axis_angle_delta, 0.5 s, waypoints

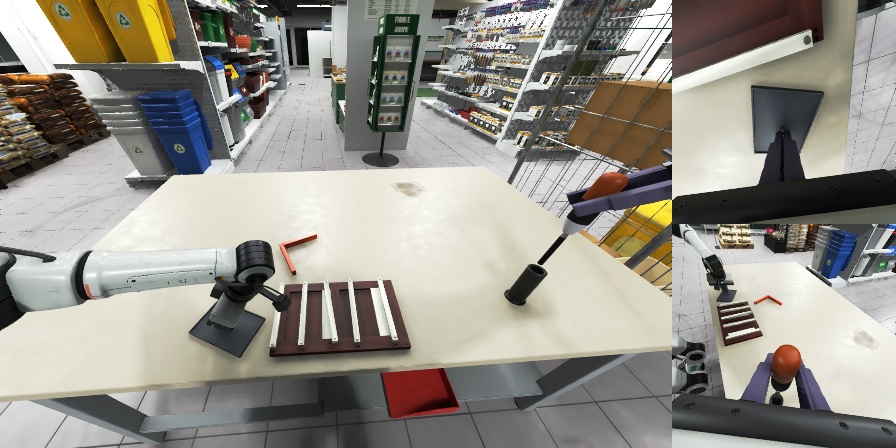R 488 -496 298, 40 65 -64, 85 -53 0, 35. L 452 245 19, 8 51 -86, -98 17 1, 2. Base. Head -4 38. Camera 156 -6 531, 79 -5 -62, -7 -100 0

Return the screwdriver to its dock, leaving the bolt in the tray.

right position: 0.0 0.0 -3.8; gripper: 0.0
left position: 0.0 0.0 0.1; rotation: -0.92 0.28 -0.29 0.3; gripper: 1.7
base: 0.0 0.0 0.0
